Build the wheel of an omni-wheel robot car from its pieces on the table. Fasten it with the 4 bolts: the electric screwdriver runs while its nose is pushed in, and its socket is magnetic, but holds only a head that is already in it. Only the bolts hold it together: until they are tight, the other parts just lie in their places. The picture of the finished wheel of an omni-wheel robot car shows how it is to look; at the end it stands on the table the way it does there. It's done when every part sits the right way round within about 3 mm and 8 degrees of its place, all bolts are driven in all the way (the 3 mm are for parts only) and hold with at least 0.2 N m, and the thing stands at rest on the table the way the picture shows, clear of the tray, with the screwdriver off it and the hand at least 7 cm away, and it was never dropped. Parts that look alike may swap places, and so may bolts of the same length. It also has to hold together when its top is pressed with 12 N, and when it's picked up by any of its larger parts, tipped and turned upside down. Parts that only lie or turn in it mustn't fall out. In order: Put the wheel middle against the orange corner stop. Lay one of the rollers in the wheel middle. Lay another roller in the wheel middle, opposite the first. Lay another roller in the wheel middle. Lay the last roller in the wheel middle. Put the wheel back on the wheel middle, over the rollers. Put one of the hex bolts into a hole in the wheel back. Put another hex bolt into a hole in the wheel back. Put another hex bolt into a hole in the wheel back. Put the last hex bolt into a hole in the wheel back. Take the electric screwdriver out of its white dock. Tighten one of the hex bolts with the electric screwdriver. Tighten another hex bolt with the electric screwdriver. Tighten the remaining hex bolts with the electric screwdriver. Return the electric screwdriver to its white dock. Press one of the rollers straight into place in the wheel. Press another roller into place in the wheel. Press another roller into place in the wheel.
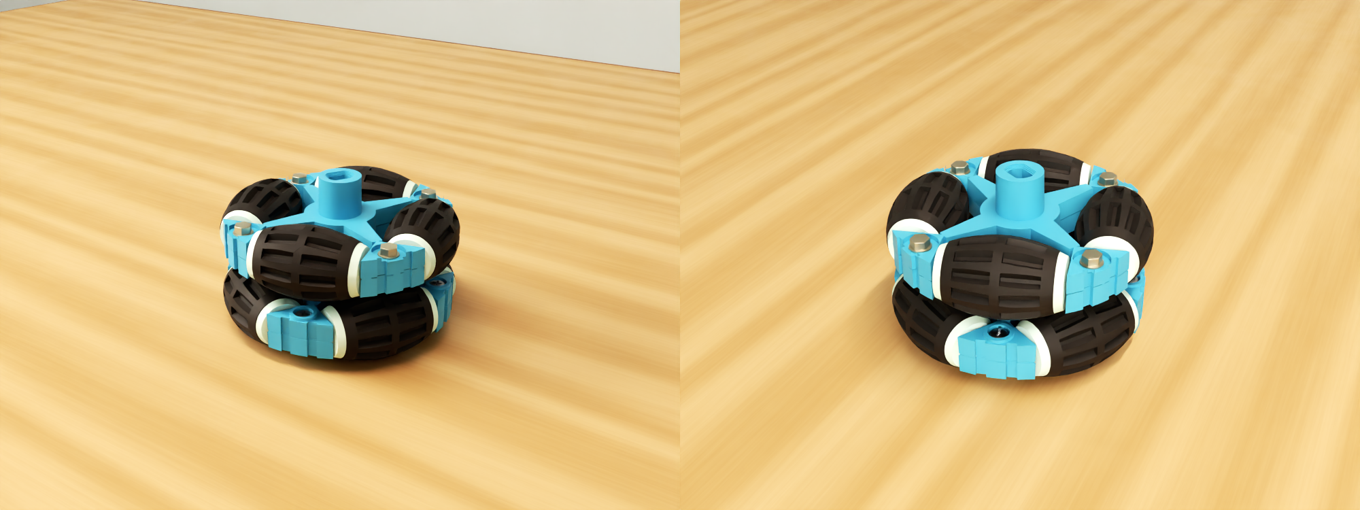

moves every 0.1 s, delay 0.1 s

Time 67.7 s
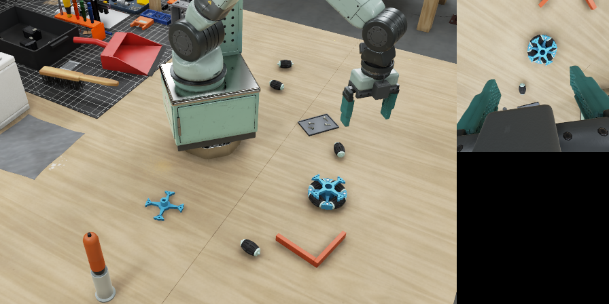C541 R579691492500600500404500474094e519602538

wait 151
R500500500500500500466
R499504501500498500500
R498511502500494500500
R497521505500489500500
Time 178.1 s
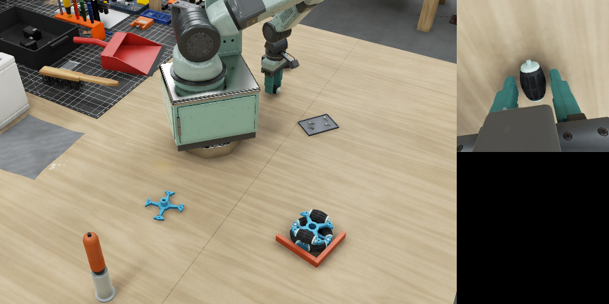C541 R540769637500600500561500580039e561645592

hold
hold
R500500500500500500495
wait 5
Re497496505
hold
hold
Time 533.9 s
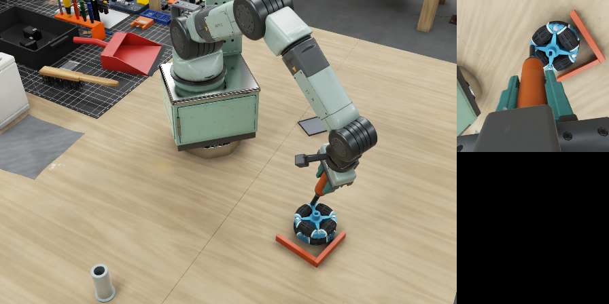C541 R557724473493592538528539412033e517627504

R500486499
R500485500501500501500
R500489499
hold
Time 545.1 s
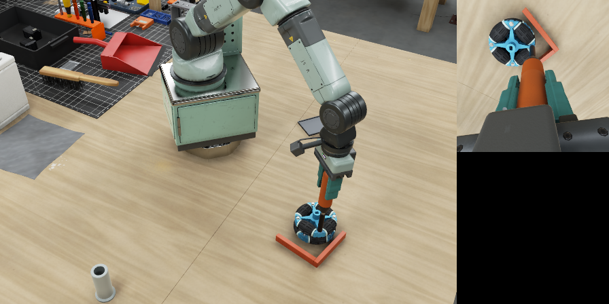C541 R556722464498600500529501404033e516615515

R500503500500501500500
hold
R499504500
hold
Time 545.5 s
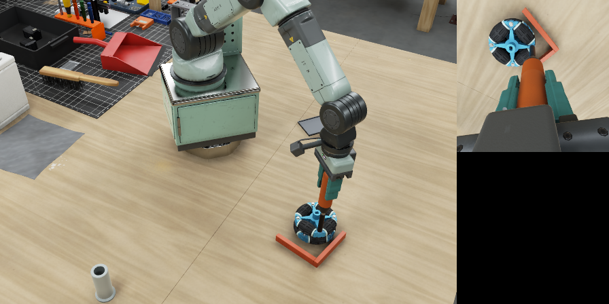C541 R556722464498600500528501404033e516615515

hold
R500503501
R500504501
hold
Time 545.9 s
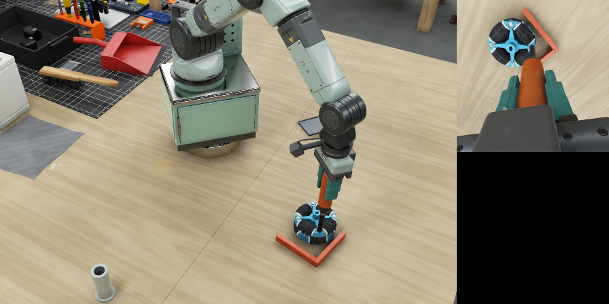C541 R556723464499600500528501404033e516615514

hold
R500504500500501500500
hold
hold
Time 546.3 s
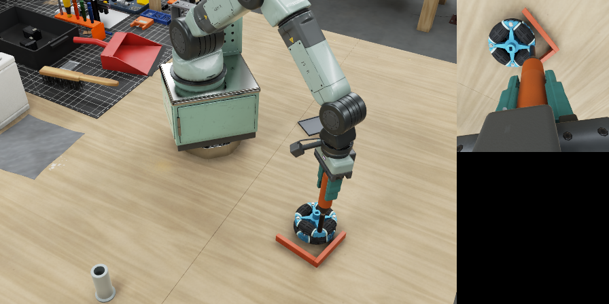C541 R556723464498600500527501404033e516615514

hold
R499504500
hold
hold
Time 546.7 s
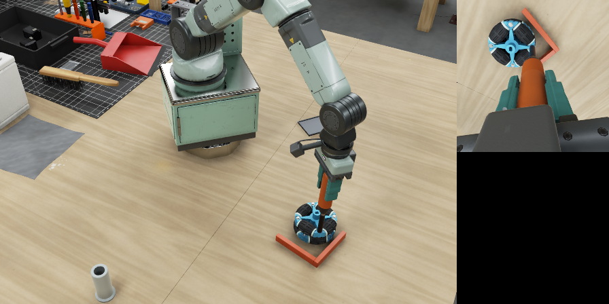C541 R556723464498600500527501404033e516616514

R500504501
hold
hold
R499504500500501500500
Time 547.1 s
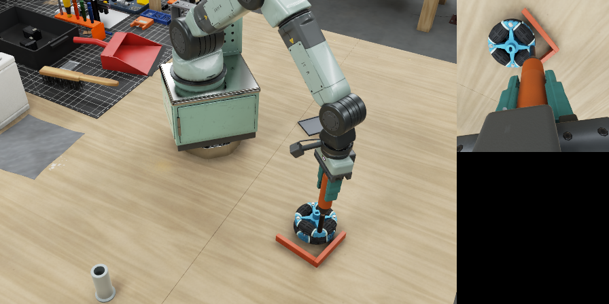C541 R556723464498600500527501404033e516616514

hold
R500499500500500500500
hold
hold
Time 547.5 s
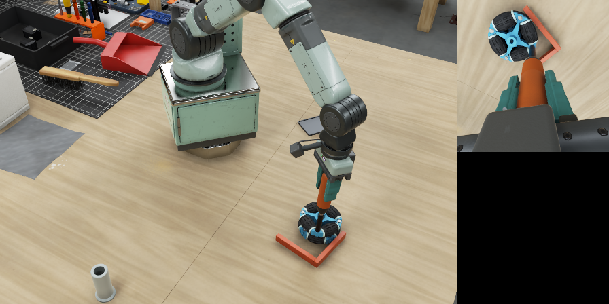C541 R555724464497600502527502404033e516616514

hold
hold
hold
hold
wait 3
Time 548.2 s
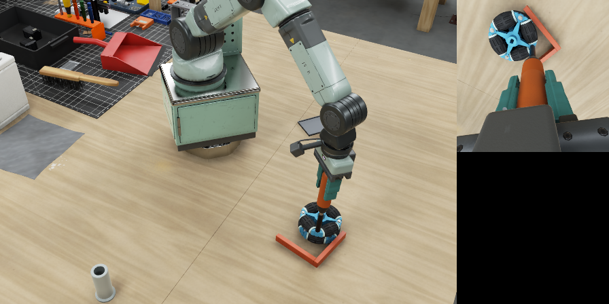C541 R555723464497600501528502404033e516616514

hold
hold
hold
hold
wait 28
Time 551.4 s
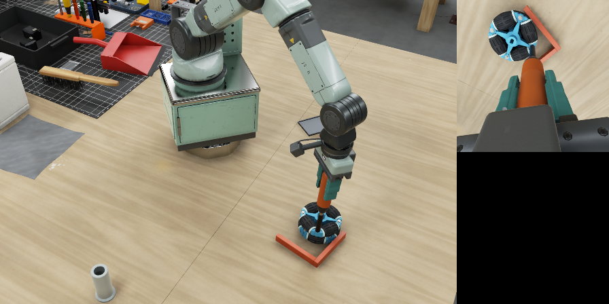C541 R555723464497600501528502404033e516616514

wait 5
R499500502498500499500
R498498504497500499500
R500499507495500500500
R503499509493500501500
R505499511491500502500
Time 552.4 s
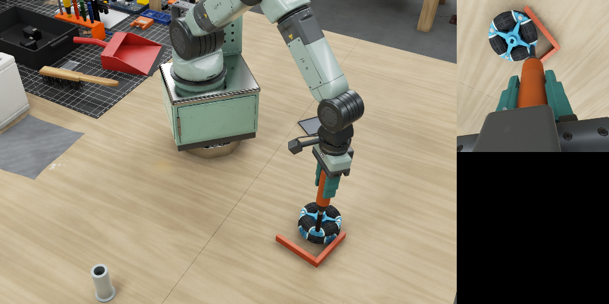C541 R555723466498600497527498404033e516613517

R506499512491500503500
R505500513491500503500
R504501513490500503500
R503503512491500503500
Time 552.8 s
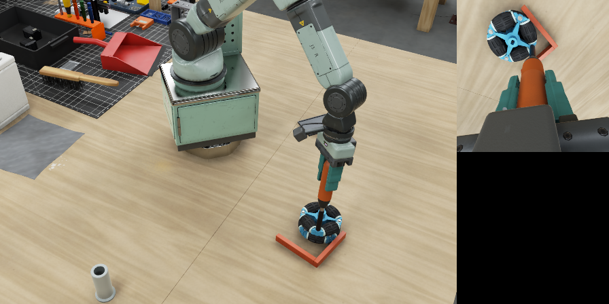C541 R557723470493599486528488405033e522610526

R503503512491500503500
R503504511491500503500
R504504511491500503500
R503504508493500503500
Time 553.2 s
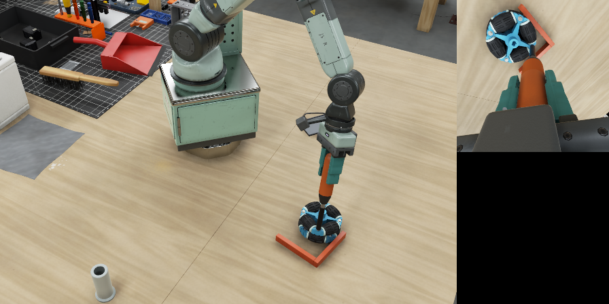C541 R559724476489595470529474408033e528609536

R503502506495500502500
R501497503498500501500
R500492502
R500486501
